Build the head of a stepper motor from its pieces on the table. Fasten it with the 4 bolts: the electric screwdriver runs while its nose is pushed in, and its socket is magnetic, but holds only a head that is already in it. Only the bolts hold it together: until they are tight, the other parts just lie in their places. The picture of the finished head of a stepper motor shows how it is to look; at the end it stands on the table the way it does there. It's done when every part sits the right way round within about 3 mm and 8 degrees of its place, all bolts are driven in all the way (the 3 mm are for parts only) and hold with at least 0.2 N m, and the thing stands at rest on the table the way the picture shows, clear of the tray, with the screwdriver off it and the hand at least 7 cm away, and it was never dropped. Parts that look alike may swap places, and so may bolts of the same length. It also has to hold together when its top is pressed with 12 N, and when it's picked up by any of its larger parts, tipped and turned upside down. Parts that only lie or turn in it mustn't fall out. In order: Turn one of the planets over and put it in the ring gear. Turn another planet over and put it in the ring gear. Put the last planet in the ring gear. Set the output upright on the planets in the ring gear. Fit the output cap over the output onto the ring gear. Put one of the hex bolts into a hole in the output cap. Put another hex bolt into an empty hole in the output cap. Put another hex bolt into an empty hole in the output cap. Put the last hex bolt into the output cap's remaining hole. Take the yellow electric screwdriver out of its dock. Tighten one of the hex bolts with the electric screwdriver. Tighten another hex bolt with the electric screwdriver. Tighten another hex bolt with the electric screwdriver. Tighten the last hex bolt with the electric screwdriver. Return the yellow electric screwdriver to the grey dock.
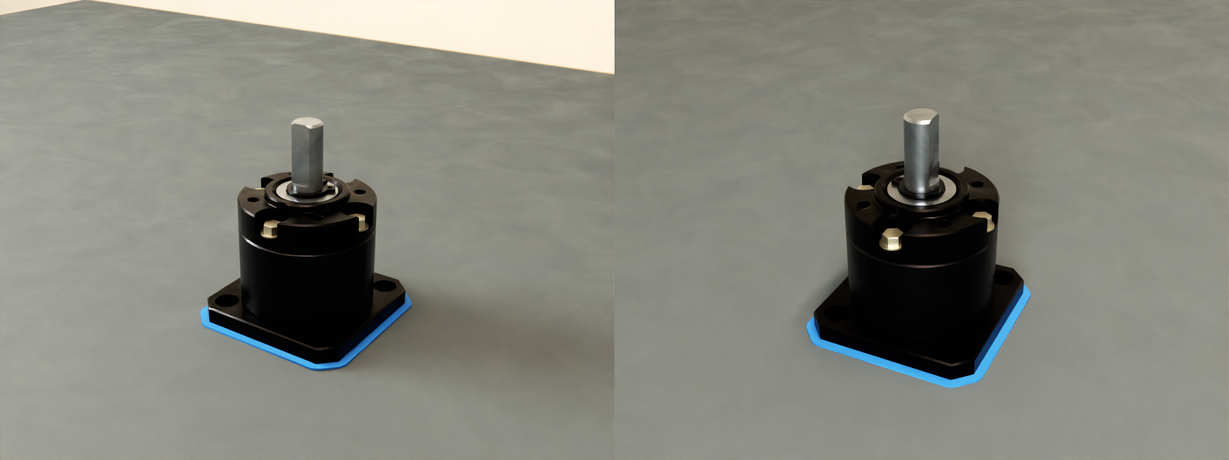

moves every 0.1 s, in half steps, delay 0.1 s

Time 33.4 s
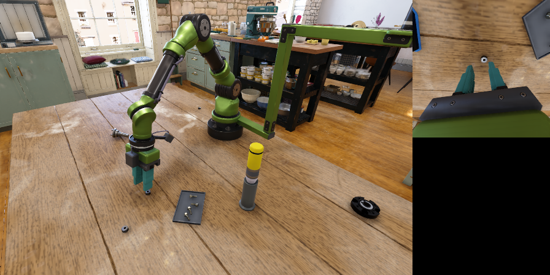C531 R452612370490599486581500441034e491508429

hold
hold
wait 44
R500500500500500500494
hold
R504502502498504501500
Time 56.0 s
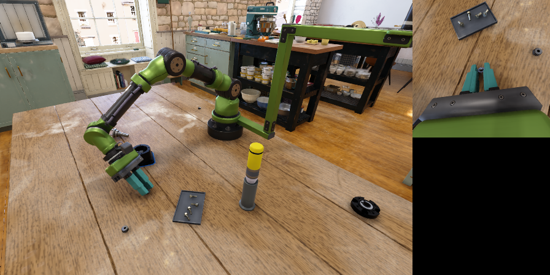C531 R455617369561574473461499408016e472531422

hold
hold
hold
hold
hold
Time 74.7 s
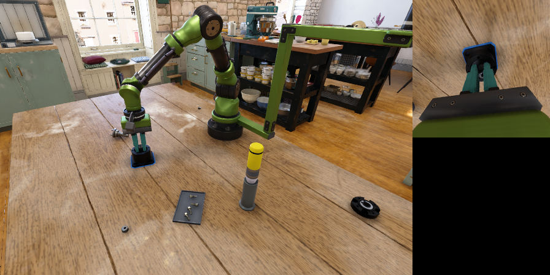C531 R439609413499600499405499469016e500504428

R500502503502488499500
R500502503502474499500
R498502501500478500500
hold
R500500503500510500500
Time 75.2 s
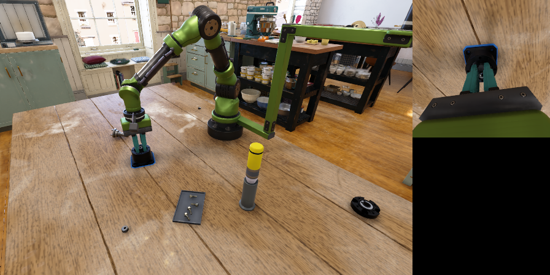C531 R439609413500600499410499457016e499504429

R500500503500526500500
R500500503501534502500
R500500503503536500500
R501500502502526499500
hold
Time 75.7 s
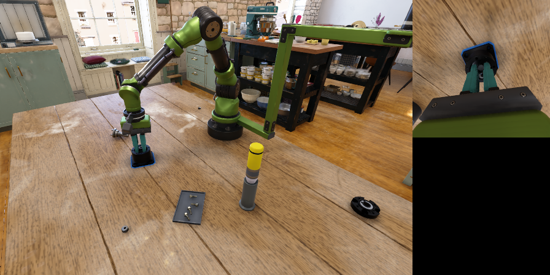C531 R439609413499600499402499481016e500505427

R501502502500490500500
R501502502500472500500
R500500500502466499500
R498500501502466499500
R498500501500476500500
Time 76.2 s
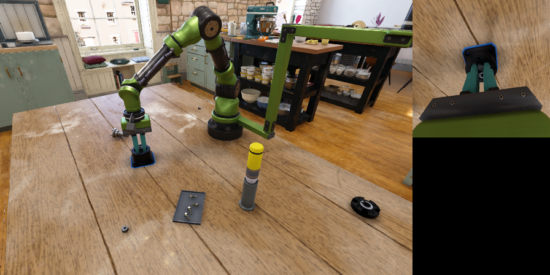C531 R439609413500600500407500463016e499505428

hold
R498500501501510502500
R498500501501528502500
R500500503500536500500
R500500503500536500500
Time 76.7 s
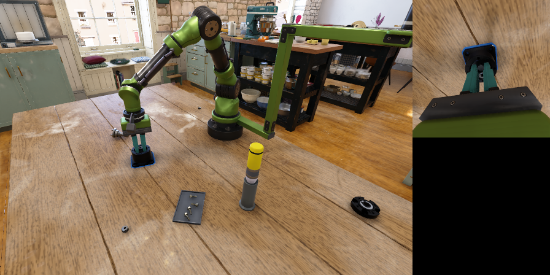C531 R439609413500600499406499466016e499505428

R500502503501524502500
hold
R501502502502490499500
R501502502502474499500
R500502503500472500500
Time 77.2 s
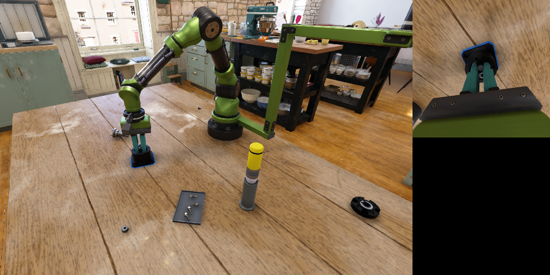C531 R439610413500600499403499476016e500505427

R500502503500476500500
R498500501500484500500
R498500501
R498500501501508502500
R500500503501516502500
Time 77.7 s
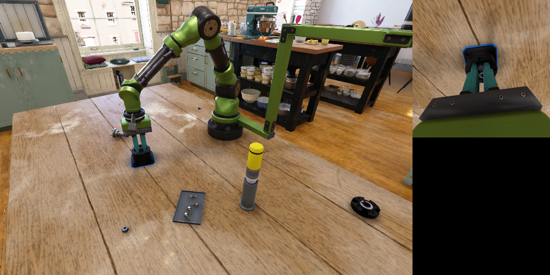C531 R439610413500600499408499461016e498505429

R501502502500514500500
hold
R501502502
R500502500
Re503504490
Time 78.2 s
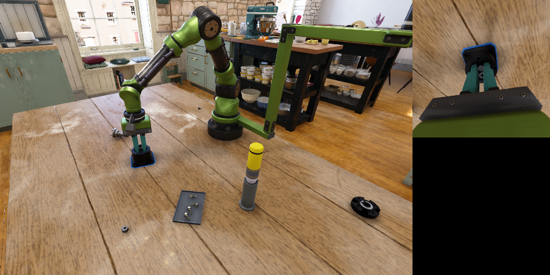C531 R439610413499600499405499469016e499505428

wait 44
R500500500500500500514
R500500500500500500504
hold
hold
hold
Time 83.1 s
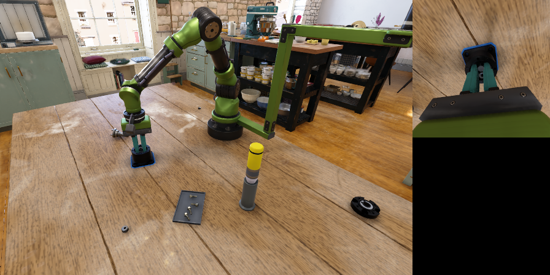C531 R439610413499600499405499469018e499505427

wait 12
R500500500500500500494
hold
R500498500
hold
hold
R500498500
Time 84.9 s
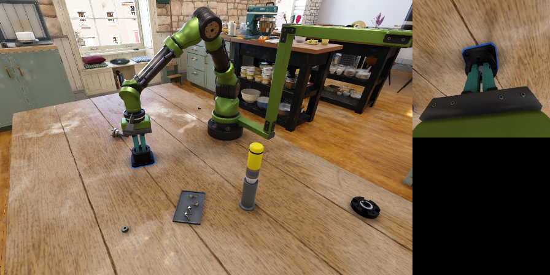C531 R439610413499600499405499469012e499505427

hold
hold
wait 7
R501496502
R500490503
R500482503
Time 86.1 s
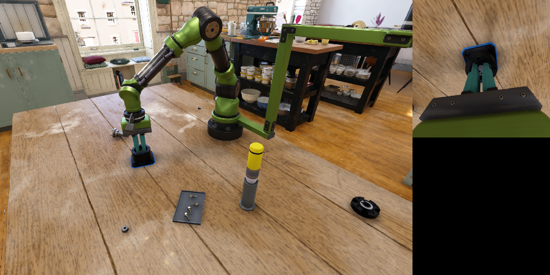C531 R439610413499600499405499469012e500505427

R499478506500500500532
R497478512
R494480519
R494484519
R495490516
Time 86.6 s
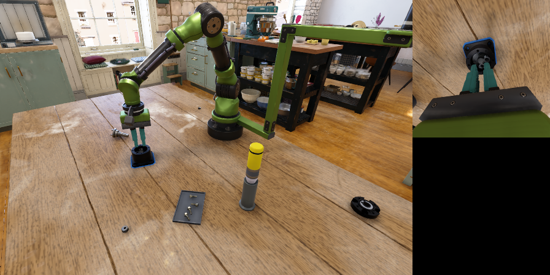C531 R438604416499600499405499469023e501502430

R495496511
R499498506
hold
hold
hold
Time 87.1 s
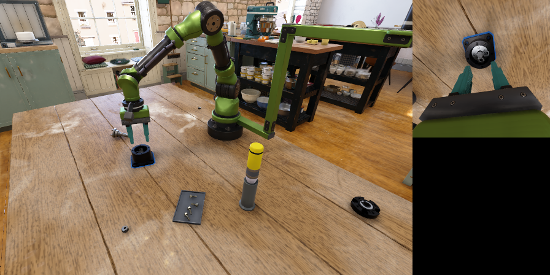C531 R438603418499600499405499469044e501502432

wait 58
R500500500500500500490
R500500497
R500496493500496500500
R502492482503486500500
R503488463503476500500
R505482439504462502500
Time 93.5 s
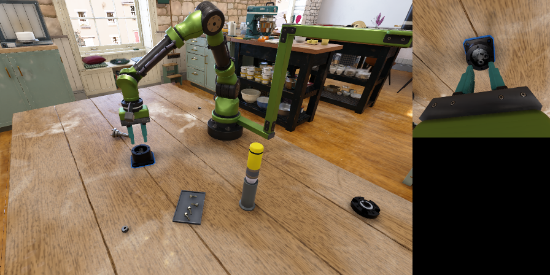C531 R438601415499600500407499462034e501502432

R507478421504450502500
R509478407504444502500
R510484401504440505500
R507494401504436505500
R503502399504436505500
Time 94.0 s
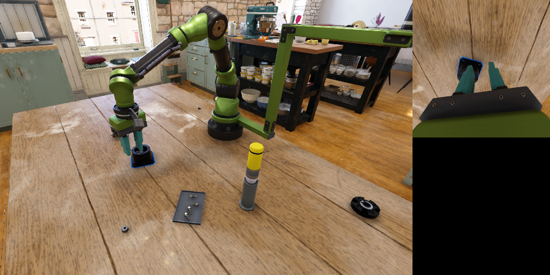C531 R440596391495600503438499422034e503504426

R503508399502436506500
R506514399500436507500
R508520398500436507500
R509528400499438506500
R505536405499440506500
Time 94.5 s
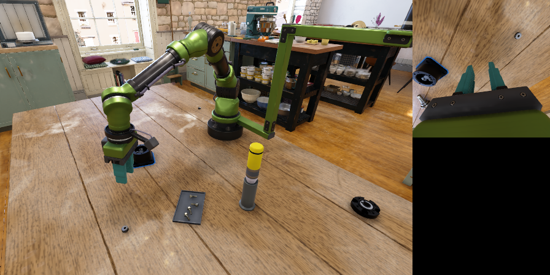C531 R442600363488599500495500400034e500514416

R503540409497444507500
R503542416496448505500
R504540428498454504500
R505532445498466504500
R503522463497480502500
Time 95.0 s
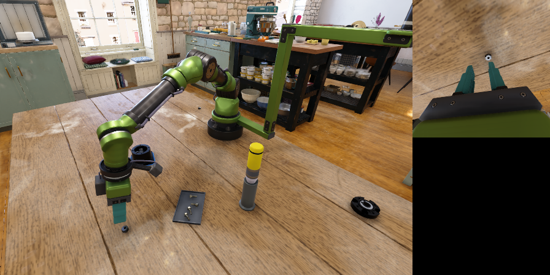C531 R444611340485599493544500410034e495530406

R502512482498490501500
hold
R499500498
hold
hold
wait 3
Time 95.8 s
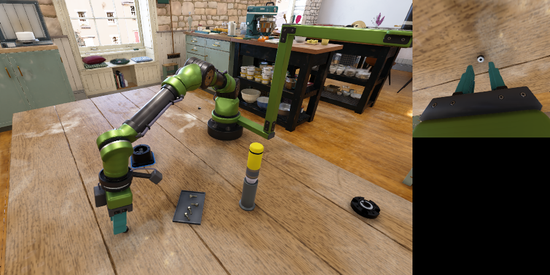C531 R444613337485598491550500413034e494535404

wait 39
R500500500500500500494
hold
R503500500498500501500
R507502503498500504504
R511506505496500505500
R515512507496500508500
R516516508496500508500
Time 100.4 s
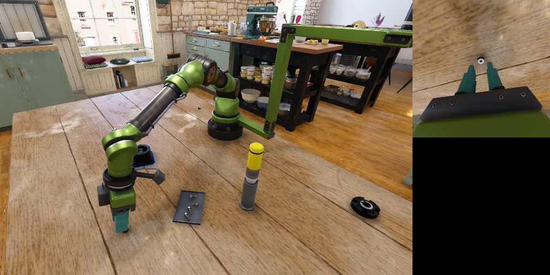C531 R445613337483598490550500413028e496532405

R513518508497500507500
R508518504498502504500
R503516500
R502512499
R500506500
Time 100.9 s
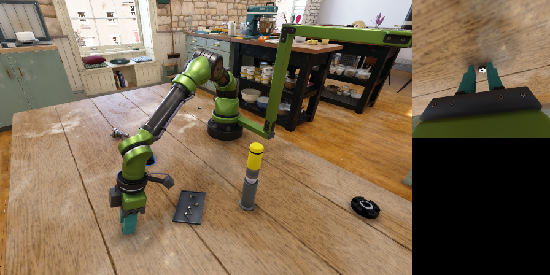C531 R448618339477597487549500413028e500529405

R500504500
hold
hold
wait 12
R500500500498500501494
hold
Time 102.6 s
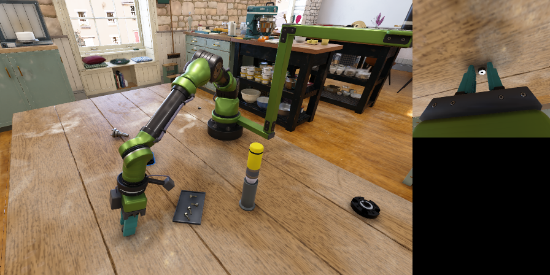C531 R448619338478597487549500413028e500530404

hold
hold
R500500500500500500494
hold
R500500500500500500494
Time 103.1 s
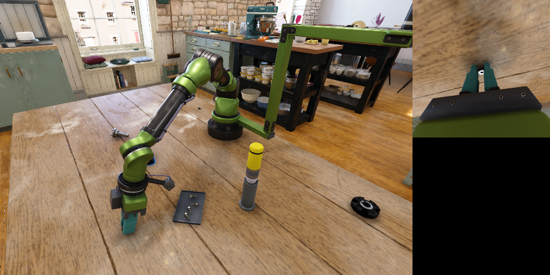C531 R448619338477596486549499413017e500530404

hold
R500500500500500500494
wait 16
R500498500
R500496500
R501492502502500499500
R501488504504502495500
